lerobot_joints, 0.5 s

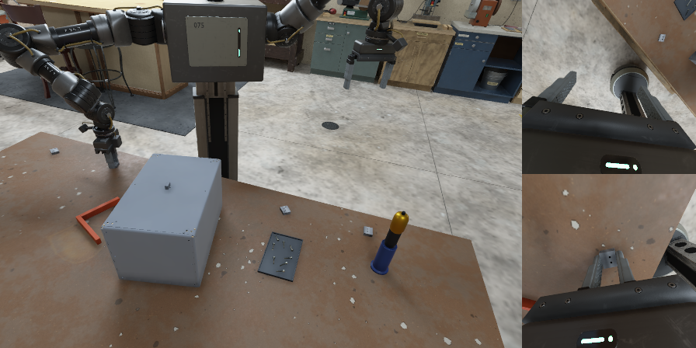R joints 81 73 -125 133 -57 -31 62, 261 -417 14, 0 0 -100, -98 18 0, 26. L joints -28 143 26 104 -63 39 140, 482 413 382, 0 0 -100, 0 -100 0, 110. Torso joints 729. Base. Camera 1296 -87 678, -79 19 -58, 19 98 5
{"right_j1.pos": 80.7, "right_j2.pos": 73.4, "right_j3.pos": -124.9, "right_j4.pos": 132.9, "right_j5.pos": -56.6, "right_j6.pos": -30.5, "right_j7.pos": 61.7, "right_grip.pos": 23, "left_j1.pos": -28.5, "left_j2.pos": 142.7, "left_j3.pos": 26.3, "left_j4.pos": 103.9, "left_j5.pos": -62.9, "left_j6.pos": 39.4, "left_j7.pos": 139.6, "left_grip.pos": 100, "t1.pos": 729.2, "forward.pos": 0.0, "left.pos": 0.0, "turn_left.pos": 0.0}

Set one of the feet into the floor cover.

{"right_j1.pos": 82.1, "right_j2.pos": 73.9, "right_j3.pos": -124.4, "right_j4.pos": 133.9, "right_j5.pos": -58.5, "right_j6.pos": -29.6, "right_j7.pos": 61.9, "right_grip.pos": 18, "left_j1.pos": -28.4, "left_j2.pos": 142.6, "left_j3.pos": 26.3, "left_j4.pos": 104.0, "left_j5.pos": -62.9, "left_j6.pos": 39.4, "left_j7.pos": 139.6, "left_grip.pos": 100, "t1.pos": 729.2, "forward.pos": 0.0, "left.pos": 0.0, "turn_left.pos": 0.0}
